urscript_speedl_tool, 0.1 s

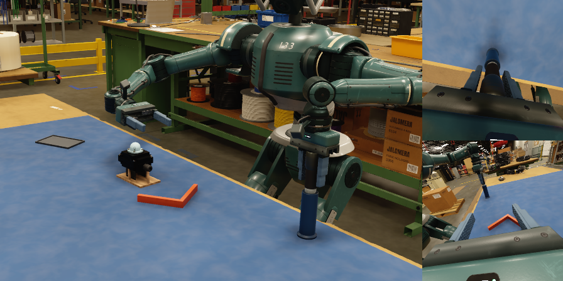R -153 434 1545, 67 14 -73, -73 0 -68, 84. L 248 469 1229, 0 100 -1, -62 1 78, 45. Base. Camera 1377, 1 30 96, 100 -2 0

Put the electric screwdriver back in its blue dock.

speedl(in_tool([0.000, 0.000, 0.000, 0.00, 0.00, 0.00]), a=5) # right
rq_move(61) # right
speedl(in_tool([0.000, 0.000, 0.000, 0.00, 0.00, 0.00]), a=5) # left
rq_move(116) # left
set_base([0.000, 0.000, 0.00])
